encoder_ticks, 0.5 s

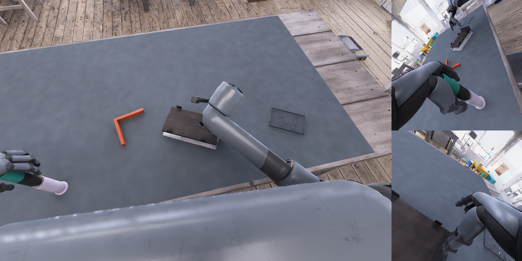R joints 4 24 -39 115 -12 -87 66, 494 -149 108, -1 1 -100, 92 -38 -1, 70, tips 17 -13 122, 29 104 124, 6 44 75, -13 40 66. L joints -41 46 38 123 94 -82 -64, 288 466 171, 1 0 -100, -58 82 0, 55, tips 17 -11 123, 27 -82 125, 6 -83 124, -16 -83 121. Torso joints 715. Base. Camera 113 -8 690, 45 -6 -89, -13 -99 0
2099,2320,1607,3351,1915,1059,2800,70,17,-13,122,29,104,124,6,44,75,-13,40,66,1580,2569,2482,3442,3117,1111,1324,55,17,-11,123,27,-82,125,6,-83,124,-16,-83,121,715,0,0,2048

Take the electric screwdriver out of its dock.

2099,2320,1607,3351,1915,1058,2800,70,17,-13,122,29,105,124,6,44,75,-13,40,66,1582,2568,2475,3437,3113,1115,1319,56,16,-10,123,27,-82,125,6,-83,124,-16,-83,121,715,0,0,2048
